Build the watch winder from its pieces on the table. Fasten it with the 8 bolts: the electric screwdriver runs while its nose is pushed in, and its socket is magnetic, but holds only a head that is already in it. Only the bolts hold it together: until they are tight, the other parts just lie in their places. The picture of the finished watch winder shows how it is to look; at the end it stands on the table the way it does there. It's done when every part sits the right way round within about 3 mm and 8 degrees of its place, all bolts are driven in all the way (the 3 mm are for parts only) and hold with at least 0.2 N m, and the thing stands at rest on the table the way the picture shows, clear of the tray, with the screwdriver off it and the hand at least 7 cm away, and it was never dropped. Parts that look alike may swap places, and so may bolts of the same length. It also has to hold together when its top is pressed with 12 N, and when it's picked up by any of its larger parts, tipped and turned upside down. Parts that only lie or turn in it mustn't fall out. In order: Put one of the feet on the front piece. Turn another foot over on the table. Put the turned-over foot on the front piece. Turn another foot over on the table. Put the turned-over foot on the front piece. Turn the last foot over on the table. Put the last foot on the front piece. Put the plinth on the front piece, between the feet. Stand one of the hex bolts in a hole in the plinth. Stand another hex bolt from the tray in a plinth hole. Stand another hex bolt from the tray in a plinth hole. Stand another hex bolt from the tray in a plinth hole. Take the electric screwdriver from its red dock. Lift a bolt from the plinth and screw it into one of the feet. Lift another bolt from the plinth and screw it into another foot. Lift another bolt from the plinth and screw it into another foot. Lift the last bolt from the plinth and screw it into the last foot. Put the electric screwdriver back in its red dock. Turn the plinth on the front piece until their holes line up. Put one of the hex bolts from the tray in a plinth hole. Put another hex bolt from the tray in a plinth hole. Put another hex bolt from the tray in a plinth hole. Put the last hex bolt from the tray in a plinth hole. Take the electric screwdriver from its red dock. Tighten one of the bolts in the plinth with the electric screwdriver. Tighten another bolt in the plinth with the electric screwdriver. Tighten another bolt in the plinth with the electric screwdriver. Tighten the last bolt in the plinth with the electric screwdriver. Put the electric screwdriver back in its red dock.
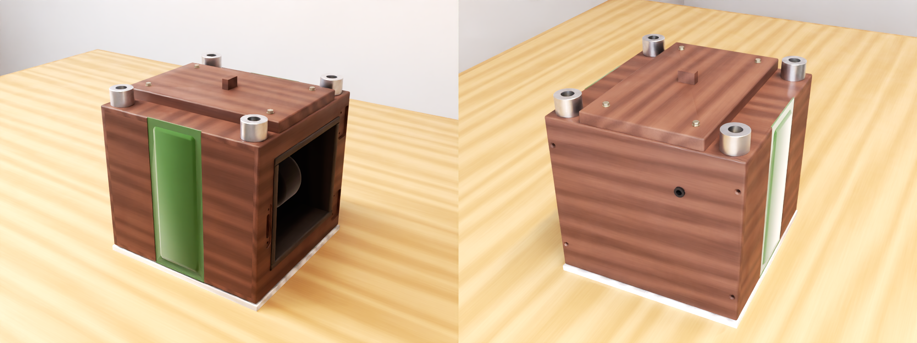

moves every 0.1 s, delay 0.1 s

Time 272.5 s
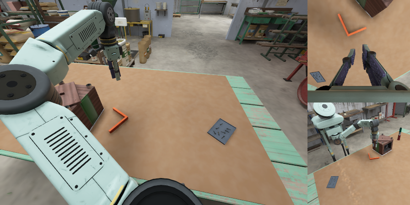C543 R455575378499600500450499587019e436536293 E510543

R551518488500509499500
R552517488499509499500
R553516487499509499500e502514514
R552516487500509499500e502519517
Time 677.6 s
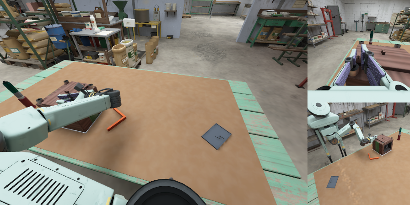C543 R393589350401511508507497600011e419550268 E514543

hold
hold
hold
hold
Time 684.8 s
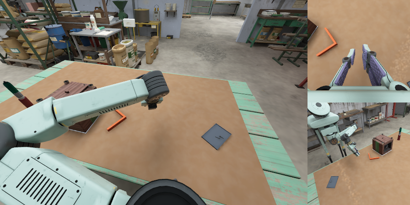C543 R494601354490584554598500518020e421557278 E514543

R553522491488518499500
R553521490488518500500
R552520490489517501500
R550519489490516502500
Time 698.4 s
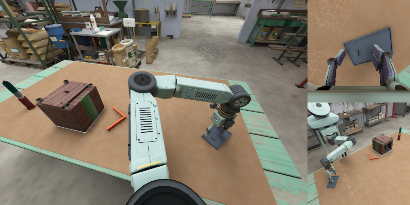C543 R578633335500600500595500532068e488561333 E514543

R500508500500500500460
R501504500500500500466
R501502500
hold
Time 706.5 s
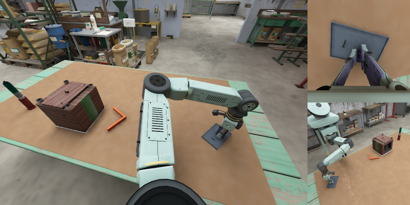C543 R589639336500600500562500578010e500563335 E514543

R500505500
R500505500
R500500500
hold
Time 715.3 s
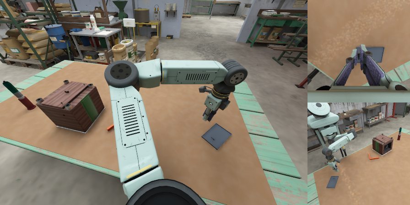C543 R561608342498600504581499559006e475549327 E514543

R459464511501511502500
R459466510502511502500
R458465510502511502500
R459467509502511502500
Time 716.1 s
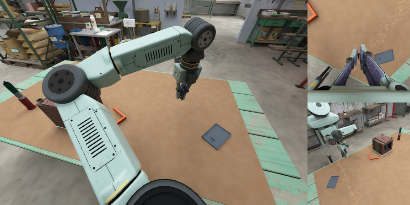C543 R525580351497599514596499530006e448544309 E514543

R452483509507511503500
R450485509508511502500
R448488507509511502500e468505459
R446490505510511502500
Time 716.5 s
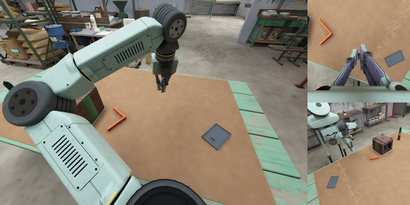C543 R504572354498597525599499513006e435547298 E514543

R445491504511511502500e469515454
R446494505511511501500e472515450
R445497504512511500500
R445497503512511500500
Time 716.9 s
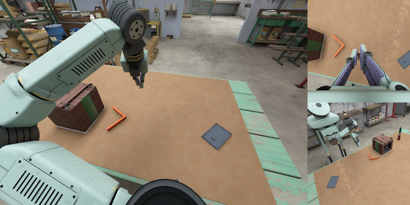C543 R480568356501591541600500496006e422551277 E514543

R445500504512510499500
R445501505512510499500
R446502504513509498500
R446502503513509498500
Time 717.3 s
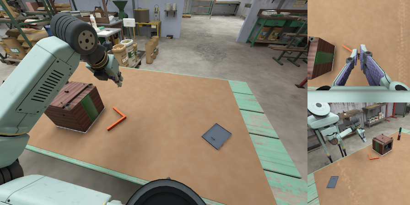C543 R457568358511582556598500481006e414567261 E514543

R446504503513508498500
R446504502513507497500
R447503500513507497500
R447503499513506496500
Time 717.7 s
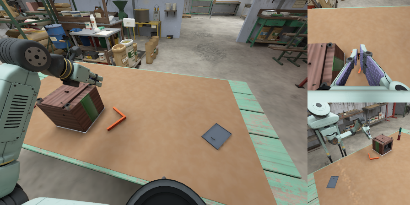C543 R433569359522570569595501470006e412585251 E514543

R447504497514505496500
R447506495514504496500
R449507494514503495500
R447508495514503495500
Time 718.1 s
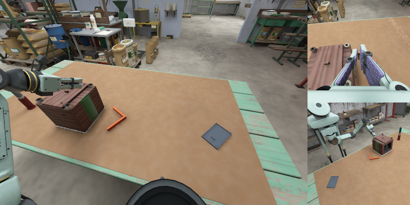C543 R411571357531553579593501462006e414599247 E514543

R447510495515502495500
R446511494515501495500
R447511494514501495500
R448511494514501495500
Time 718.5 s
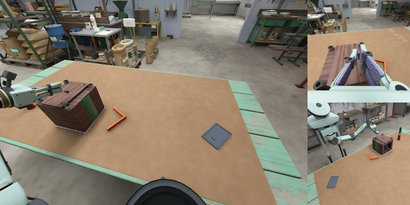C543 R388575355538532587591502460006e417607248 E514543

R452513493513501495500
R462513494510501496500
R474513496507500497500
R487511499504500498500
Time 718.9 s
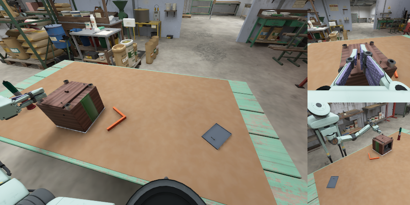C543 R368582352541512590591503458006e416606255 E514543

R495509500
R498506500
hold
R500501500
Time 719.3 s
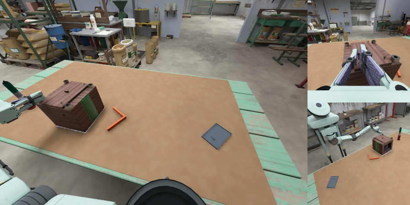C543 R366584352542511590591503458006e417606256 E514543

hold
hold
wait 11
R500502500
R499503501
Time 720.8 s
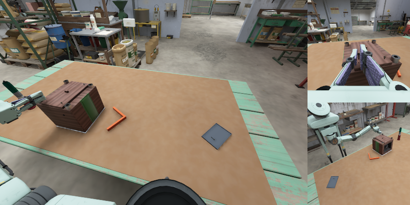C543 R366585352541511590591503458006e417606256 E514543

R500505501
R501505501
R500505501
R500504501
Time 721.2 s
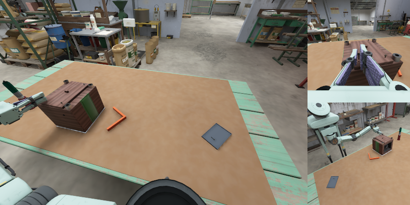C543 R366586352541511590591503458006e417607256 E514543

R500504500
R500504500
hold
R500502499
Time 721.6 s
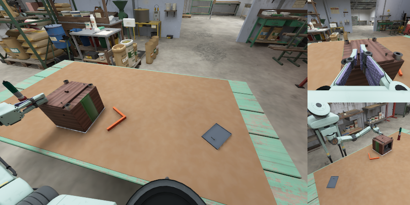C543 R366588352541511590591503458006e417608256 E514543

hold
R500501500
R500501501
hold
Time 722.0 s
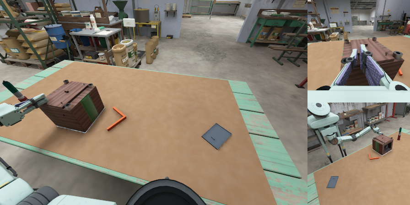C543 R366589352541511590591503458006e417608256 E514543

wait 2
R500500500
R500500499
hold
R501500500
R501500501
hold
R500501501
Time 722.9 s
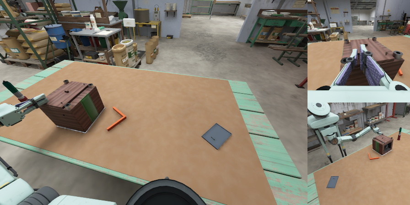C543 R367589352541511590591503458006e417608256 E514543

hold
R500501501
R500502500
hold
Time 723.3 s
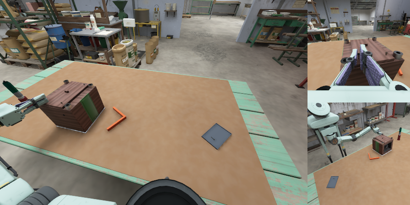C543 R366589352541511590591503458006e417608256 E514543

hold
hold
hold
hold
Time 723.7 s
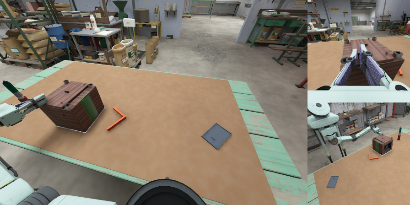C543 R366589352541511590591503458006e417608256 E514543

hold
hold
hold
hold
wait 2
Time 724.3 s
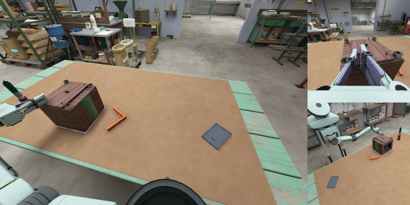C543 R366589352541511590591503458006e417609256 E514543

hold
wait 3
R500501501500500500505
hold
hold
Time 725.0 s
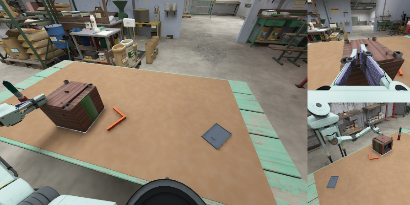C543 R366589352541511590591503458008e417609256 E514543

hold
hold
hold
hold
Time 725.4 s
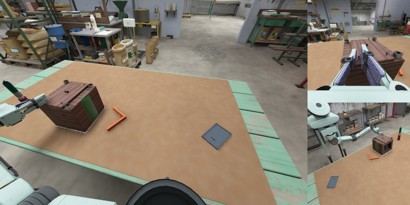C543 R366589352541511590591503458011e417608256 E514543

hold
hold
hold
hold
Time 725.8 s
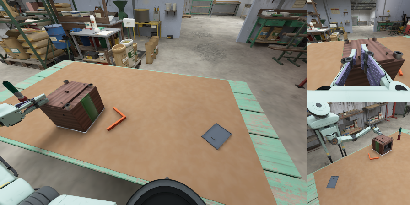C543 R366589352541511590591503458011e417608256 E514543

hold
hold
hold
hold
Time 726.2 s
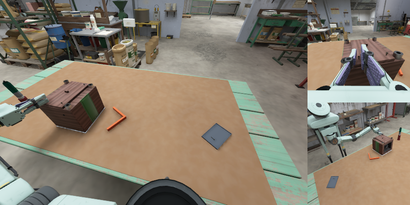C543 R366589352541511590591503458011e417608256 E514543

hold
hold
hold
hold
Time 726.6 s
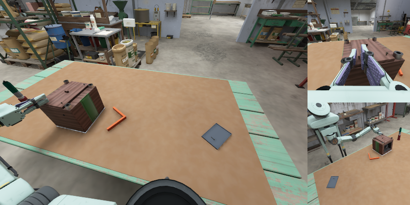C543 R366589352541511590591503458011e417608256 E514543

hold
hold
hold
hold
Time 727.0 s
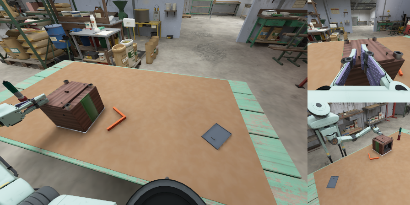C543 R366589352541511590591503458011e417608256 E514543

hold
hold
hold
hold
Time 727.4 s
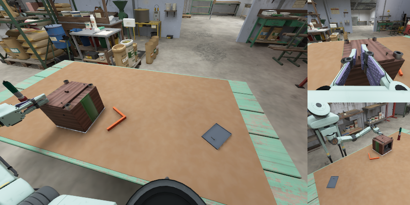C543 R366589352541511590591503458011e417608256 E514543

hold
hold
hold
hold
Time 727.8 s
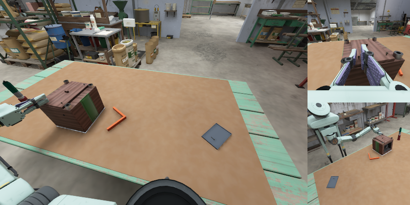C543 R366589352541511590591503458011e417608256 E514543

hold
hold
hold
hold
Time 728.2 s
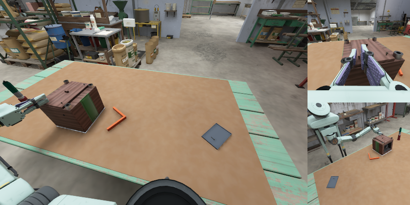C543 R366589352541511590591503458011e417608256 E514543

hold
hold
hold
hold
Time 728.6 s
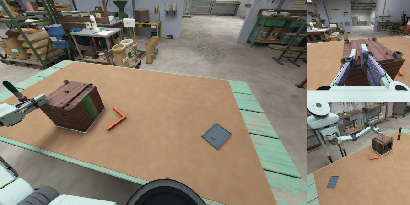C543 R366589352541511590591503458011e417608256 E514543

hold
hold
hold
hold
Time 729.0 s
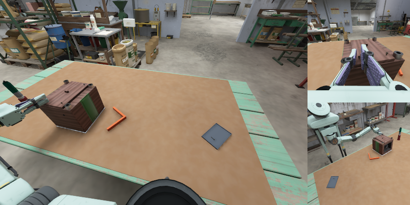C543 R366589352541511590591503458011e417608256 E514543

hold
hold
hold
hold
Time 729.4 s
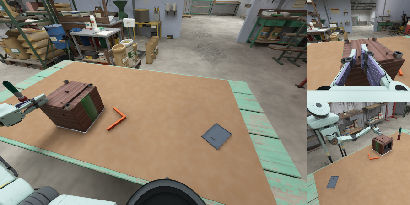C543 R366589352541511590591503458011e417608256 E514543

hold
hold
hold
hold
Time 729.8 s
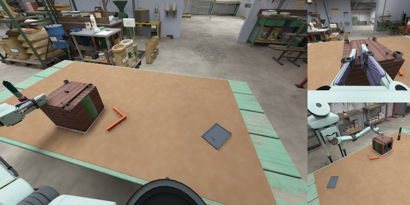C543 R366589352541511590591503458011e417608256 E514543

hold
hold
hold
hold
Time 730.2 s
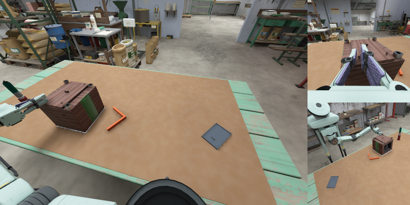C543 R366589352541511590591503458011e417608256 E514543

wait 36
R500499500499500500509
R500496500
R501490500
R504484500500501501500
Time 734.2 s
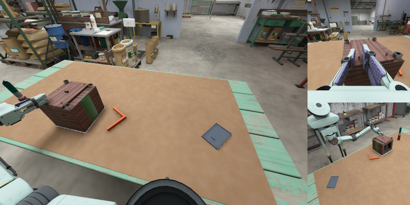C543 R366588352541511590591502458021e417608256 E514543

R514483501497505502500
R530485503494511504500
R544490505491516505500
R553494505490519506500
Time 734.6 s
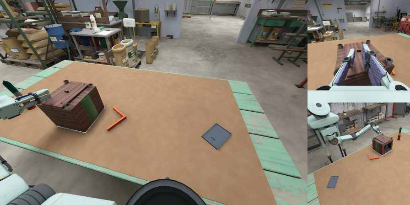C543 R375581353550518584586503448020e416604257 E514543

R556497504489520508500
R556499505490521509500
R556501505490522509500
R557504504491521510500e500488514
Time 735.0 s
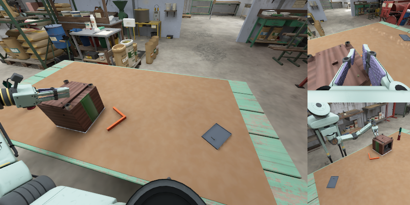C543 R402580355570539559564502423020e416599263 E514543

R556505503493521511500e498483505
R556507501493521511500e496476501
R554509500494520511500e497476502
R556510500495520511500e498476504
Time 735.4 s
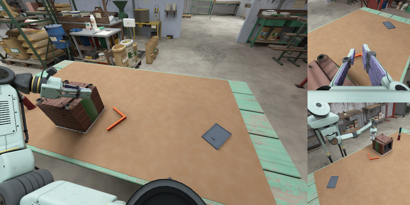C543 R423583356576555535541502409020e415594264 E514543

R553513499496519511500
R554515498496519511500e501484511
R553517496497519511500e501481509
R553517494499519512500
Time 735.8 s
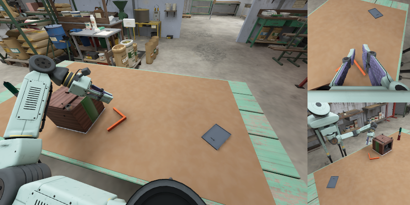C543 R446590355572568511514501401020e415587267 E514543

R554518493500519512500
R553520494500518511500
R551521494501517511500
R550521494502517511500e508494523
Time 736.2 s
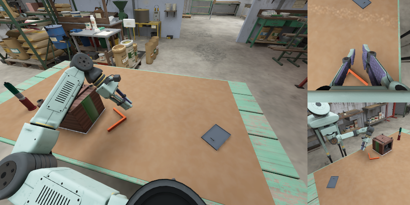C543 R469599352560580493487501401020e416584273 E514543

R552521493502518511500
R553522493503517510500
R551521493504516510500
R550518492505516509500
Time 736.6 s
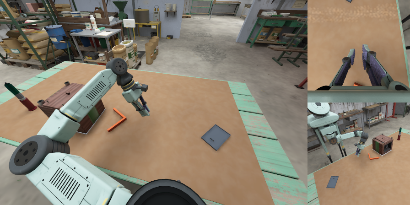C543 R491609349543589483462500407020e420582284 E514543

R549516491505515508500
R548515491505514508500
R551514490505514508500
R550513489505514507500
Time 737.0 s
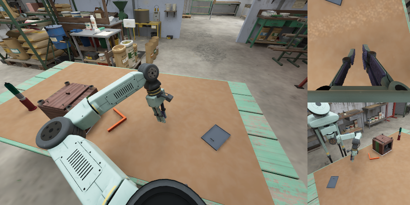C543 R512616346526595482442500418020e428580298 E514543

R550513488505513506500
R551513489505512505500
R552513488506511505500
R550513488506511504500
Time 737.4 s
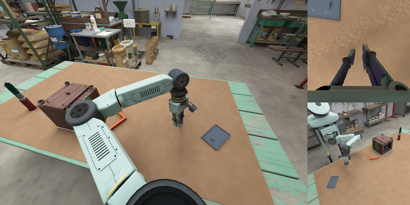C543 R534622341513598485428499431020e442576313 E514543

R550513487505511504500
R552513487505510503500
R553513487506509503500
R552513485506510503500
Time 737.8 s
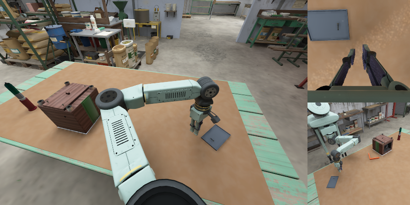C543 R556628335505599491418499443020e461574326 E514543

R549513485505510502500
R544516486505508502500
R534518489504506502500
R521517492503504501500
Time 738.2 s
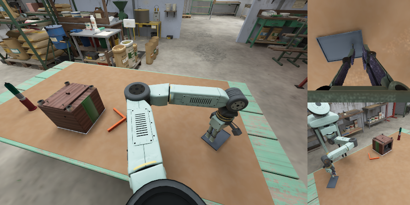C543 R576634329500600498411499454020e483572334 E514543

R509514497
R503510499
R500507500
hold
